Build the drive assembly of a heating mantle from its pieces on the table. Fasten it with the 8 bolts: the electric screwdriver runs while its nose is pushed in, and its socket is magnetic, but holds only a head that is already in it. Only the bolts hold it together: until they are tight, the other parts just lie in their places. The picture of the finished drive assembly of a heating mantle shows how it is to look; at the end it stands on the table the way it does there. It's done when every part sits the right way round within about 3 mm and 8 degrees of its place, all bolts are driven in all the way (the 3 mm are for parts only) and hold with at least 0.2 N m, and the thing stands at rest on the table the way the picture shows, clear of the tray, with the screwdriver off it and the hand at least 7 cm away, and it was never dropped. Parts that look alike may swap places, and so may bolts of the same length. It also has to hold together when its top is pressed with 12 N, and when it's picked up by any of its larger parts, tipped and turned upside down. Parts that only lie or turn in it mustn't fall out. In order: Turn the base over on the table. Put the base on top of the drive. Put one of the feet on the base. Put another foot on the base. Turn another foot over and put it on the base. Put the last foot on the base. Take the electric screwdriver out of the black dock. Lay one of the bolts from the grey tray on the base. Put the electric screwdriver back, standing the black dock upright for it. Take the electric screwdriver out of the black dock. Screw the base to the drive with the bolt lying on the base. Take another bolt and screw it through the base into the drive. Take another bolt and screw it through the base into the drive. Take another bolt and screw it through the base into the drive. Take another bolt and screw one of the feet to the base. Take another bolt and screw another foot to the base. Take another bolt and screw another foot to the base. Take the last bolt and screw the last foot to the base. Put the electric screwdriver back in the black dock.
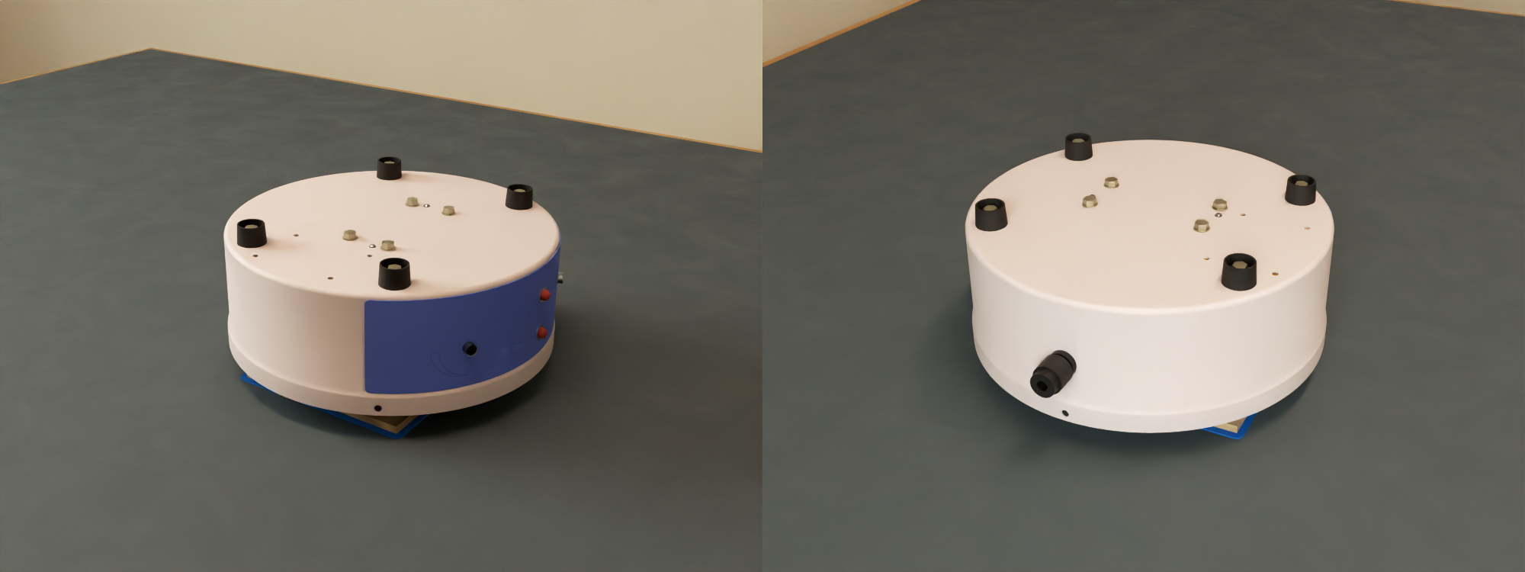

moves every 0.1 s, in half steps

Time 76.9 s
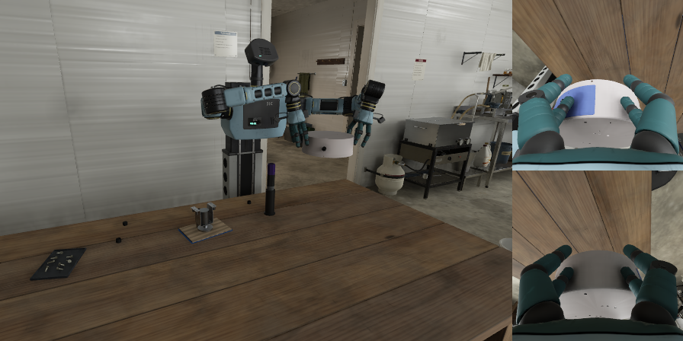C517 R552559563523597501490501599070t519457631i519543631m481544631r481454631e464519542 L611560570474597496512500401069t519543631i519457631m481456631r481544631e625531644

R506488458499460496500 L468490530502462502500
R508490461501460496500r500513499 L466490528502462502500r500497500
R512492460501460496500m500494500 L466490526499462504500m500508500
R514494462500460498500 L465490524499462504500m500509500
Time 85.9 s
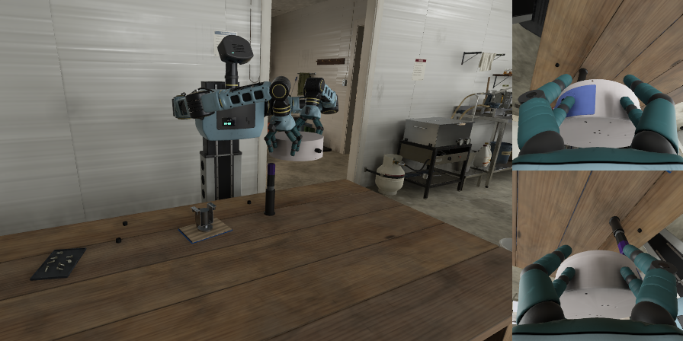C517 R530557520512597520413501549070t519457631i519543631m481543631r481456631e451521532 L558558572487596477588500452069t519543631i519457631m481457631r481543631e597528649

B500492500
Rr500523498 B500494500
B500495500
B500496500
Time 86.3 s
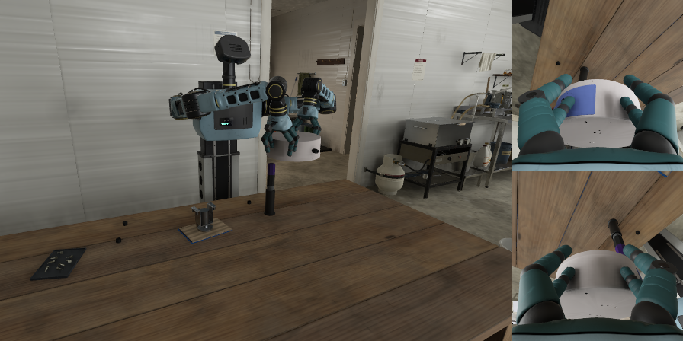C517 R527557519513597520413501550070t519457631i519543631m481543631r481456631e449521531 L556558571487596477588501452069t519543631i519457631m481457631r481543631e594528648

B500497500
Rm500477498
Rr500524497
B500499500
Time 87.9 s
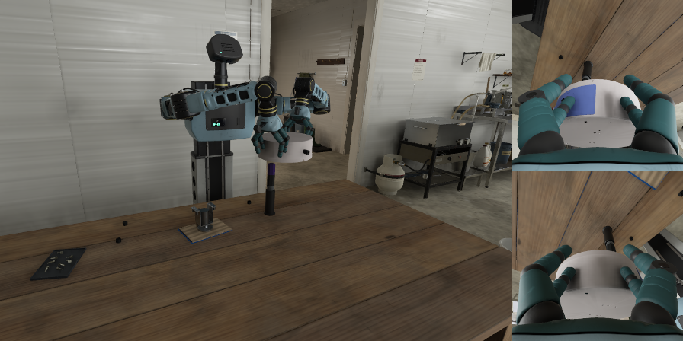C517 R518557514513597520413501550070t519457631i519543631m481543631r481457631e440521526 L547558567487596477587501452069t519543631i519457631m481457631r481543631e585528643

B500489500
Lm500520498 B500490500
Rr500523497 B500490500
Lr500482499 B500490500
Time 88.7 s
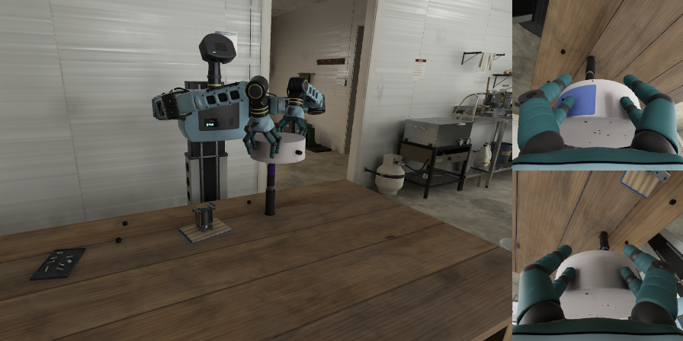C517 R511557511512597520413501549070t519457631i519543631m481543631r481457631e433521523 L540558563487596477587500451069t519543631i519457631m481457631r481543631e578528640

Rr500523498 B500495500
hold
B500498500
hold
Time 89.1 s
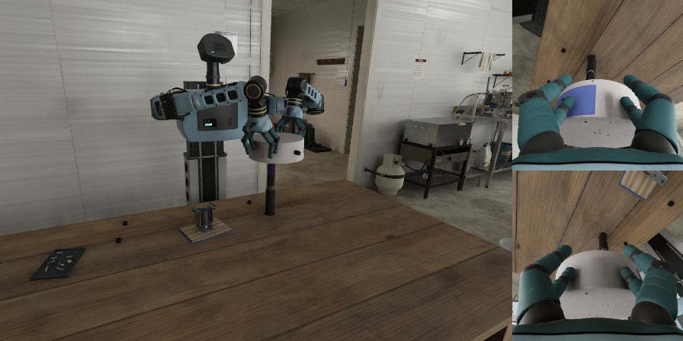C517 R510557510512597520413501549070t519457631i519543631m481543631r481457631e431521522 L538558563487596477587500451069t519543631i519457631m481457631r481543631e577528639

hold
B500498500
B500496500
Rm500478498 B500495500
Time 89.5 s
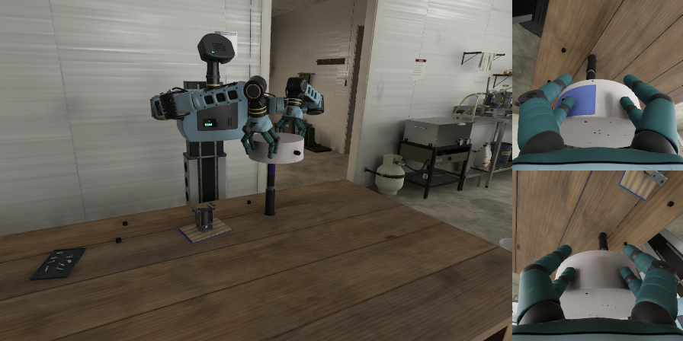C517 R509557510512597520413501549070t519457631i519543631m481543631r481457631e431521522 L538558562487596477587501452069t519543631i519457631m481457631r481543631e576528639

B500494500
B500493500
Rr500523498 B500492500
B500491500
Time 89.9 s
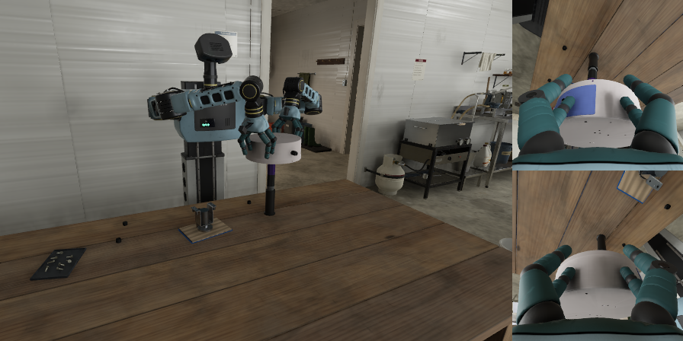C517 R506557509512597520413501549070t519457631i519543631m481543631r481457631e428521521 L535558561487596477587500451069t519543631i519457631m481457631r481543631e573528638

B500490500
B500490500
B500489500
B500489500
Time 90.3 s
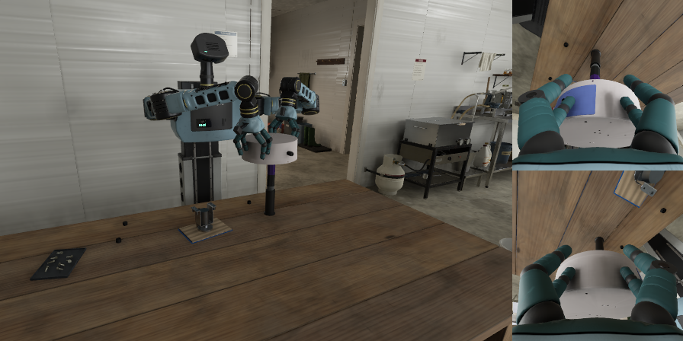C517 R502557507512597520413501549070t519457631i519543631m481543631r481457631e424521519 L531558559487596477587500451069t519543631i519457631m481457631r481543631e569528636

B500489500
B500489500
B500490500
B500490500
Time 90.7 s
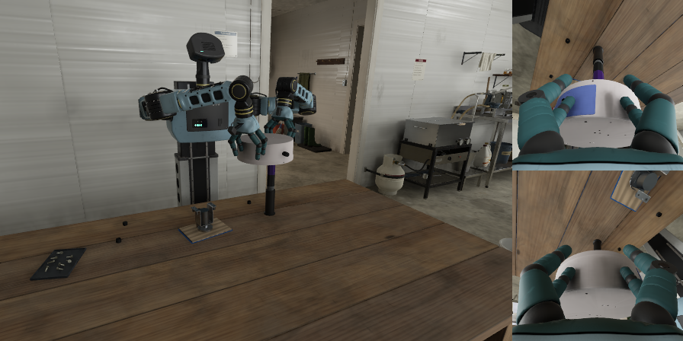C517 R498557505512597520413501549070t519457631i519543631m481543631r481457631e420521517 L527558557487596477587500451069t519543631i519457631m481457631r481543631e565528634

Rr500523499 B500491500
Lr500481499 B500491500
B500492500
B500493500
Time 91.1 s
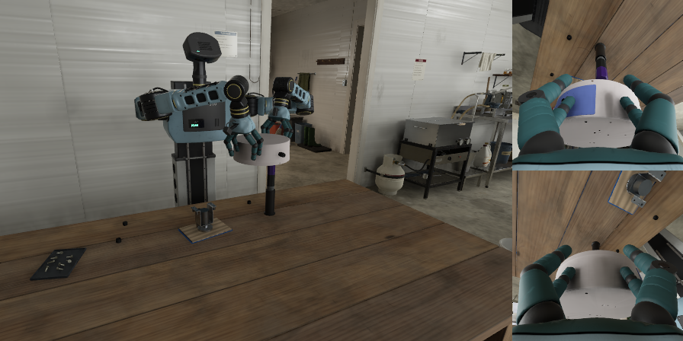C517 R495557503513597520413501550070t519457631i519543631m481543631r481457632e417521515 L524558555487596477587501452069t519543631i519457631m481457631r481543631e562528632

B501495500
B501496500
Rr500523497 B500497500
hold
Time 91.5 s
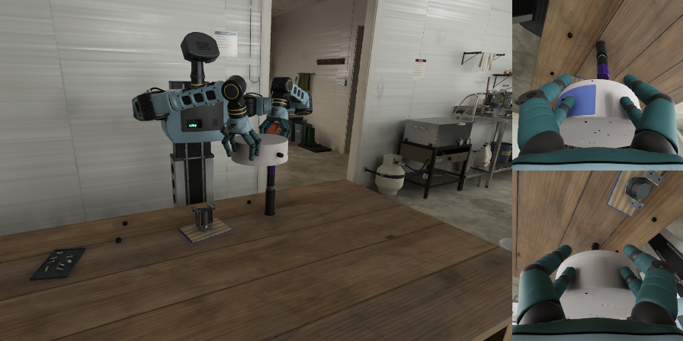C517 R494557502513597520413501550070t519457631i519543631m481543631r481457632e415521514 L522558554487596477587501452069t519543631i519457631m481457631r481543631e560528631

B500499500
hold
B500498500
B500496500
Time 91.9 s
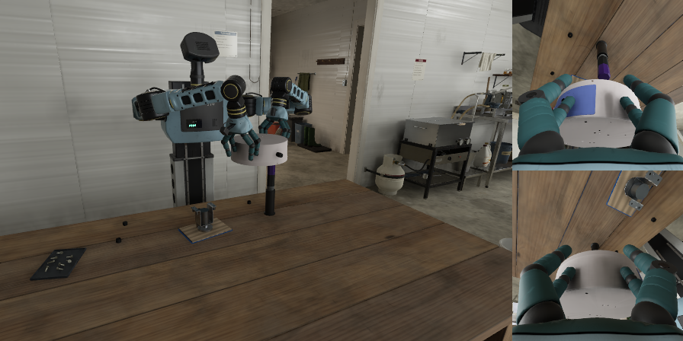C517 R493557502513597520413501550070t519457631i519543631m481543631r481457632e415521514 L522558554487596477587501452069t519543631i519457631m481457631r481543631e560528631

B500495500
B500494500
B500493500
B500492500
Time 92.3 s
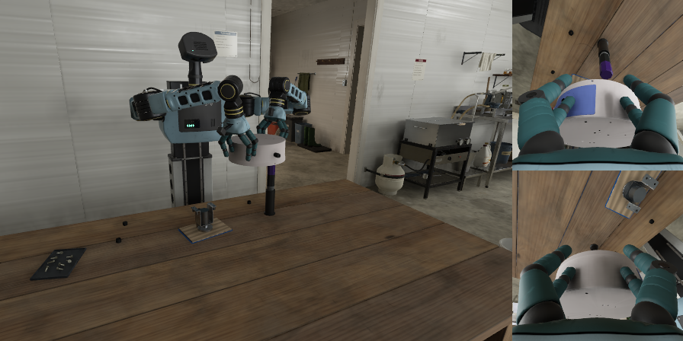C517 R491557501513597520413501550070t519457631i519543631m481543631r481457632e412521513 L519558553487596477587501451069t519543631i519457631m481457631r481543631e558528630

Rr500522496 B500491500
B500490500
B500490500
B500490500
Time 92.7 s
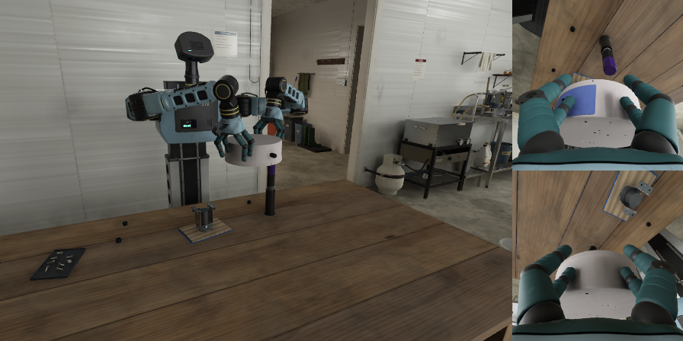C517 R487557499512597520413501550070t519457631i519543631m481543631r481457631e409521511 L516558551487596477587501451069t519543631i519457631m481457631r481543631e554528628

Rr500522497 B500489500
B500489500
B500489500
B500490500
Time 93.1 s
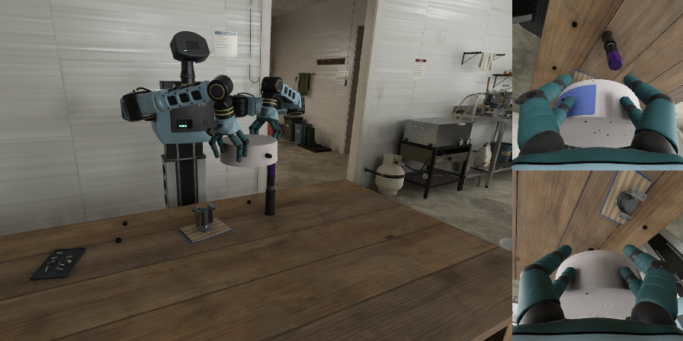C517 R483557497512597520413501549070t519457631i519543631m481543631r481457631e405521509 L512558549487596477587500451069t519543631i519457631m481457631r481543631e550528626

Rr500522498 B500490500
Rm500479498 B500491500
B500491500
B500492500
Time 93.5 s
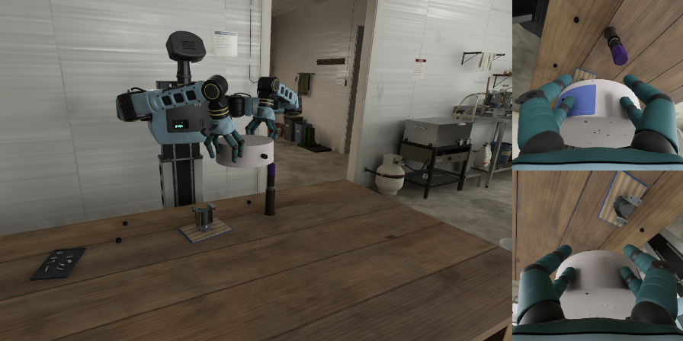C517 R479557496512597520413501549070t519457631i519543631m481543631r481457631e401521507 L508558548487596477587500451069t519543631i519457631m481457631r481543631e546528624

B500493500
Rr500521498 B500494500
B500495500
hold
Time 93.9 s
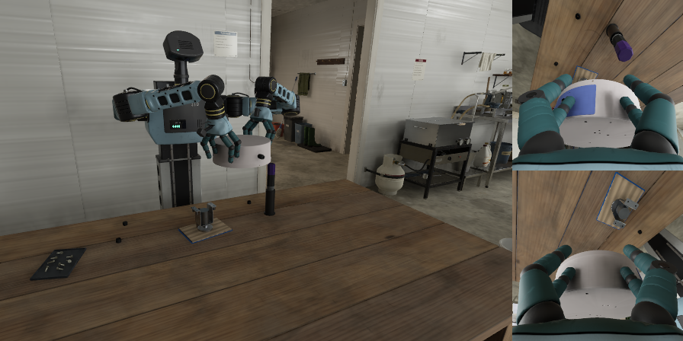C517 R477557494512597520413501549070t519457631i519543631m481543631r481457631e399521506 L506558547487596477587500451069t519543631i519457631m481457631r481543631e544528623

B500499500
hold
Rr500521499 B500499500
B500498500
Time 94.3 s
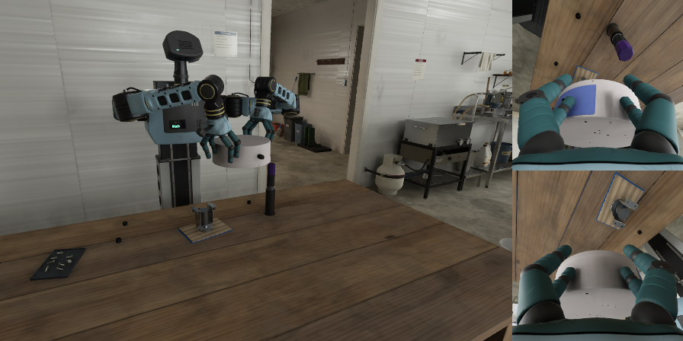C517 R477557494512597520413501549070t519457631i519543631m481543631r481457631e398521506 L506558546487596477587500451069t519543631i519457631m481457631r481543631e544528623

B500496500
B500495500
B500494500
B500493500
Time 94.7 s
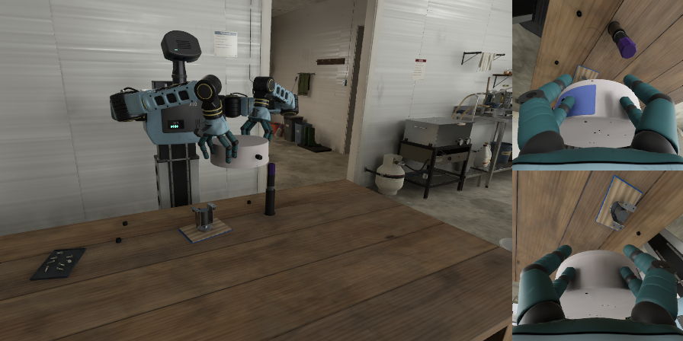C517 R475557493513597520413501549070t519457631i519543631m481543631r481457631e397521505 L504558545487596477587501451069t519543631i519457631m481457631r481543631e542528622

B500492500
B500491500
B500490500
B500490500
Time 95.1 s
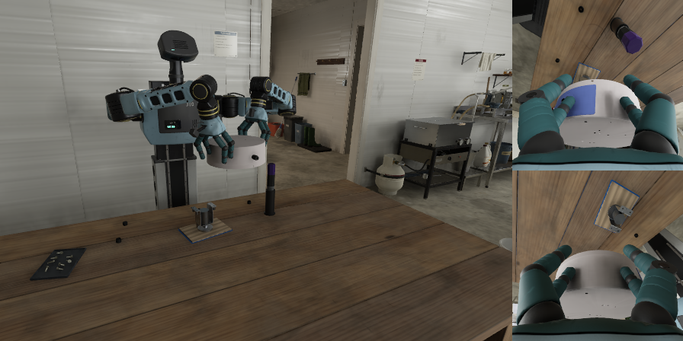C517 R472557492512597520413501549070t519457631i519543631m481543631r481457631e393521504 L501558544487596477587501452069t519543631i519457631m481457631r481543631e539528621

B500490500
Rr500521498 B500489500
Lr500482499 B500489500
B500489500
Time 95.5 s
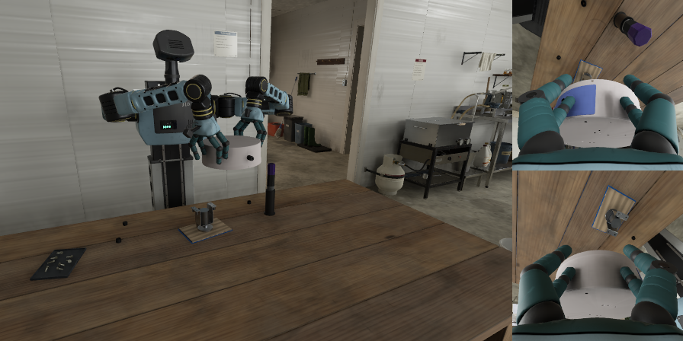C517 R468557490512597520413501549070t519457631i519543631m481543631r481457631e389521502 L497558542487596477587501452069t519543631i519457631m481457631r481543631e535528619

B500490500
B500490500
B500491500
B500491500
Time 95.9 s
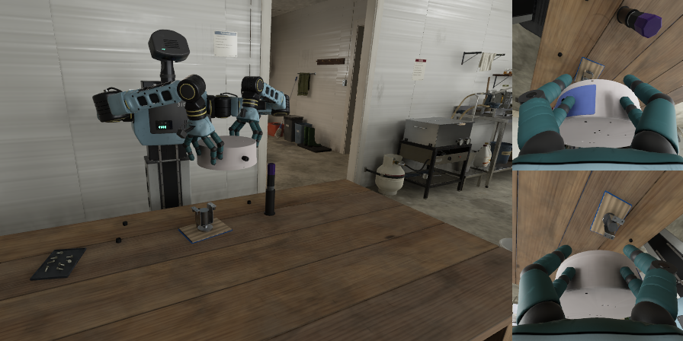C517 R464557488512597520413501549070t519457631i519543631m481543631r481457631e385521500 L493558540487596477587501452069t519543631i519457631m481457631r481543631e531528617

B500492500
B500493500
B500495500
B500496500
